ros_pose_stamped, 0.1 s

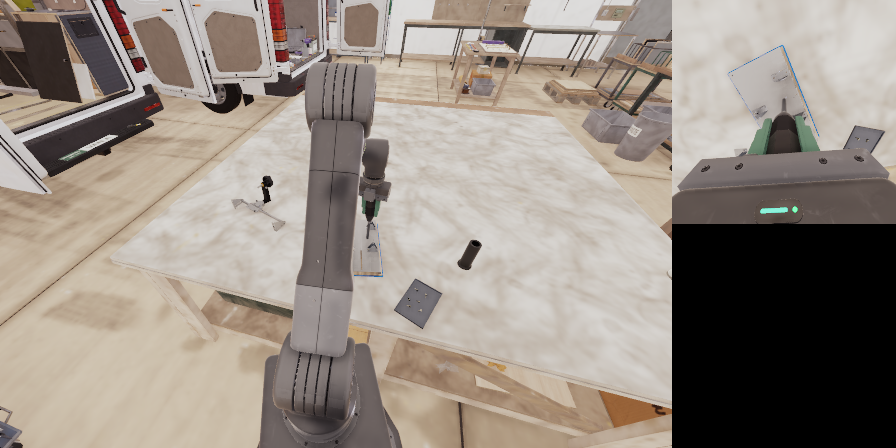R 576 -221 159, 0 -1 -100, -49 -87 1, 32. Base. Camera -85 -12 735, 72 -10 -68, -13 -99 0
pose: {position: {x: 0.5756, y: -0.2207, z: 0.1590}, orientation: {x: 0.967, y: -0.254, z: 0.001, w: 0.006}}
gripper: {position: 0.0323}
base: {forward: 0.0000, left: 0.0000, turn_left: 0.000}

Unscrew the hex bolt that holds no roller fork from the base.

pose: {position: {x: 0.5756, y: -0.2204, z: 0.1629}, orientation: {x: 0.914, y: -0.406, z: 0.003, w: 0.001}}
gripper: {position: 0.0000}
base: {forward: 0.0001, left: 0.0002, turn_left: 0.000}
